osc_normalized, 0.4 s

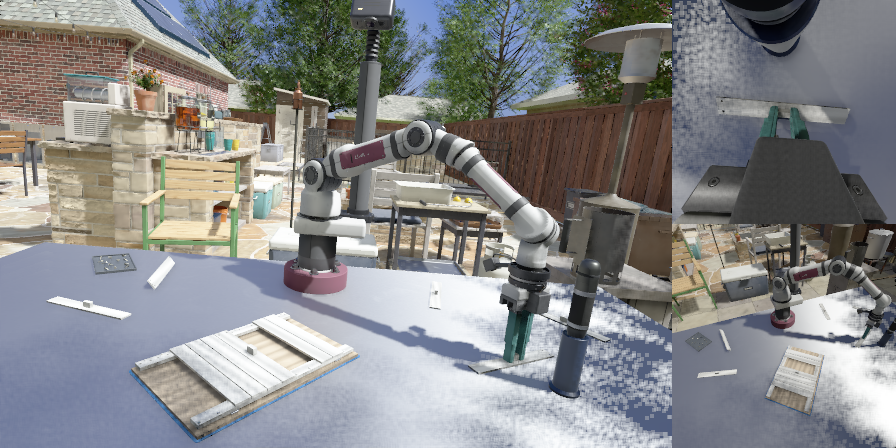R 340 401 17, 0 0 -100, 45 -89 0, 17. Camera 1064 57 396, -98 -1 -21, -3 100 7

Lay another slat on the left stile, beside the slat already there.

[0.027, -0.134, 0.126, -0.004, 0.001, 0.119, 1.00]
